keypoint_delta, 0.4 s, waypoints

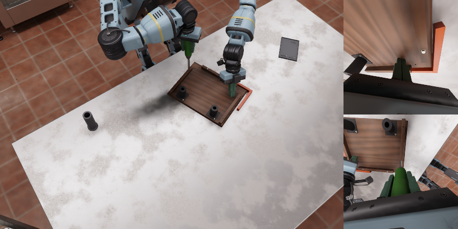R 82 1012 898, 9 100 -1, -94 9 32, 33. L 297 1169 760, 9 89 -46, 93 9 35, 0. Base. Camera 1961, 1 88 48, 100 -1 0

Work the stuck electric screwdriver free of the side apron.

R501501499497500501515500494 L500501500504501501495500498 B500500500
